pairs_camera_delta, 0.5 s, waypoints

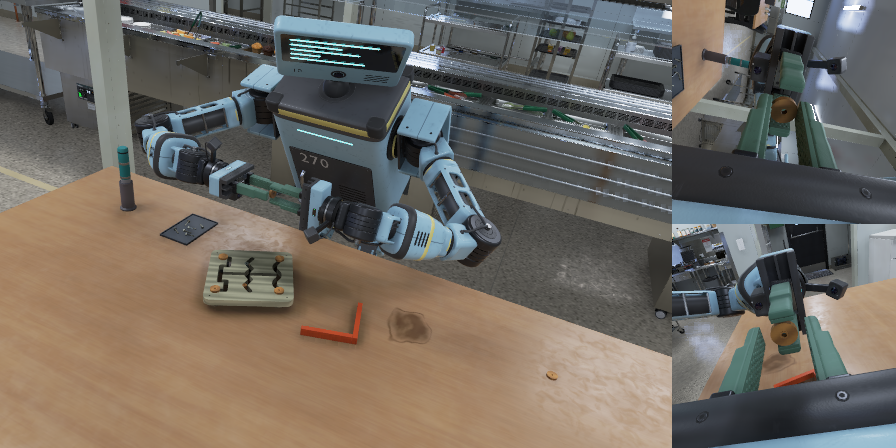R -149 -73 1176, 90 30 -32, -42 41 -81, 38. L -131 -66 1169, -90 -30 32, 10 -86 -50, 23. Base. Camera 838, 11 -86 -50

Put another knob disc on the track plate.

R: position x=+0 y=+0 z=+1 grip=-23 | L: position x=+0 y=+0 z=+0 grip=-10 | base forward=+0 left=+0 turn_left=+0.0
